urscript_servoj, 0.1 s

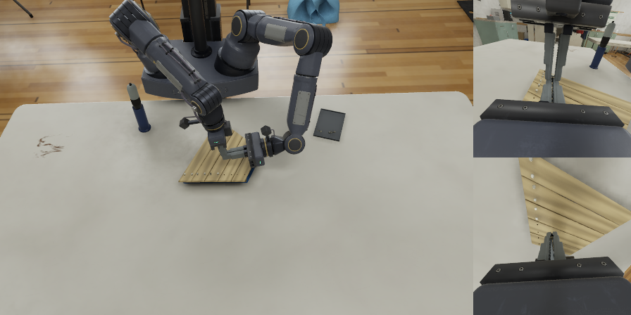R joints -24 62 12 68 -24 60 -51, 523 101 110, -1 14 -99, -100 -9 0, 6. L joints 26 62 8 84 56 70 35, 522 108 86, 9 -98 -15, -100 -9 0, 2. Torso joints 478. Base. Camera 1290 173 1011, -63 -2 -77, 1 100 -4
servoj([-0.4223, 1.0753, 0.2128, 1.1898, -0.4190, 1.0425, -0.8822]) # right
rq_move(241) # right
servoj([0.4607, 1.0757, 0.1445, 1.4742, 0.9690, 1.2237, 0.6115]) # left
rq_move(251) # left
set_torso([0.478])
set_base([0.000, 0.000, 0.0000])

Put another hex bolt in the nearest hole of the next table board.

servoj([-0.4188, 1.0708, 0.2152, 1.1946, -0.4178, 1.0361, -0.8848]) # right
rq_move(255) # right
servoj([0.4589, 1.0774, 0.1437, 1.4694, 0.9668, 1.2273, 0.6151]) # left
rq_move(216) # left
set_base([0.000, 0.000, 0.0001])
